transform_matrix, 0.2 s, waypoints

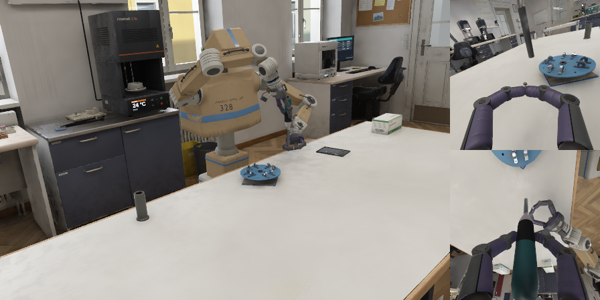R 451 11 269, 13 36 -92, -94 35 0, 24, tips 0 -19 145, 0 21 146. L 442 62 89, 60 -79 -15, -80 -57 -20, 0, tips 0 7 129, 0 -6 130. Base. Camera 1536 -1216 643, -75 59 -31, 63 77 -7
right matrix: -0.320 -0.938 0.134 0.451 -0.864 0.347 0.364 0.011 -0.388 0.001 -0.922 0.269; gripper: 0.024; thumb: 0.000 -0.019 0.145; index: 0.000 0.021 0.146
left matrix: -0.066 -0.797 0.600 0.442 -0.240 -0.571 -0.785 0.062 0.968 -0.196 -0.154 0.089; gripper: 0.000; thumb: 0.000 0.007 0.129; index: 0.000 -0.006 0.130
base: 0.000 0.000 0.000

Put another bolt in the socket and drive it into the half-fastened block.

right matrix: -0.320 -0.938 0.133 0.450 -0.864 0.347 0.364 0.011 -0.388 0.001 -0.922 0.270; gripper: 0.009; thumb: 0.000 0.008 0.132; index: 0.000 -0.019 0.123
left matrix: -0.031 -0.793 0.609 0.440 -0.114 -0.602 -0.790 0.043 0.993 -0.094 -0.072 0.091; thumb: 0.000 0.006 0.129; index: 0.000 -0.003 0.127
